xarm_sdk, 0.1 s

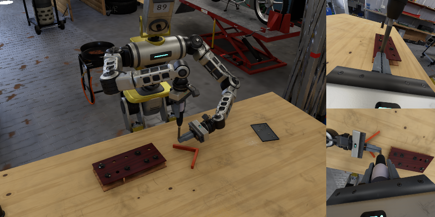R 445 -63 1039, 0 0 -100, 50 -86 0, 34. L 445 -52 883, 0 -98 -21, -100 0 1, 1. Base. Camera 1428 -606 1794, -76 36 -55, 42 91 0
right.set_servo_cartesian([445.3, -63.0, 1039.1, -179.9, -0.1, 30.2])
right.set_gripper_position(264)
left.set_servo_cartesian([444.8, -52.3, 882.9, 178.6, -78.2, -88.5])
left.set_gripper_position(11)
base.move(0.0, 0.0, 0.0)

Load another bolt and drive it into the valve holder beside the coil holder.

right.set_servo_cartesian([445.2, -62.8, 1035.9, -179.8, -0.3, 30.1])
right.set_gripper_position(0)
left.set_servo_cartesian([444.8, -52.3, 883.8, 178.8, -78.8, -88.8])
left.set_gripper_position(3)
base.move(-0.2, 0.0, 0.0)
